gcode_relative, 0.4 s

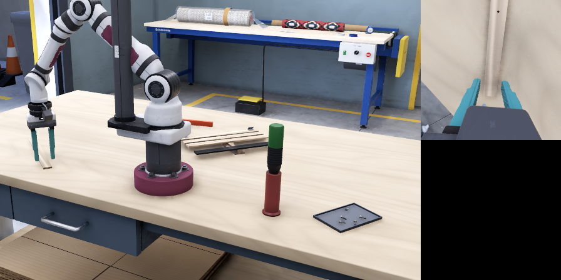R -50 404 31, 0 0 -100, 80 -60 0, 36. Camera -1171 -719 600, 85 42 -32, 44 -90 2

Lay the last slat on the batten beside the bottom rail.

G91 G1 X0.4 Y1.4 Z-6.9
